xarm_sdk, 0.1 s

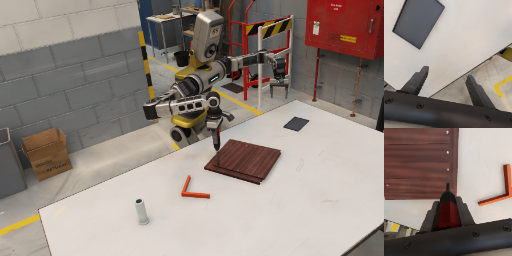R 352 -378 176, 0 0 -100, 27 -96 0, 32. L 399 271 139, 0 0 -100, -96 -29 0, 76. Base. Camera 1095 -1466 982, -55 68 -49, 81 58 -11
right.set_servo_cartesian([352.1, -377.7, 176.3, 179.9, -0.1, 15.9])
right.set_gripper_position(248)
left.set_servo_cartesian([399.2, 271.1, 138.7, -180.0, 0.0, -73.4])
left.set_gripper_position(587)
base.move(0.0, 0.0, 0.0)

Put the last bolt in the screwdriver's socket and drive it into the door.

right.set_servo_cartesian([352.4, -378.4, 172.2, 180.0, -0.2, 15.8])
right.set_gripper_position(0)
left.set_servo_cartesian([399.4, 270.7, 138.6, -180.0, 0.0, -73.4])
